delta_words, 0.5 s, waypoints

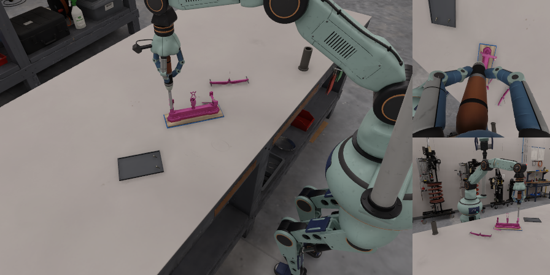R -130 607 865, -1 100 -3, 11 3 99, 22, tips 0 -26 145, 14 6 143, -14 7 143. Base. Camera 836, 0 73 69, 100 1 0

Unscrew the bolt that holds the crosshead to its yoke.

R left 6 up 1 near 1 ccw 51 close 15t500531482i477481481m521482482
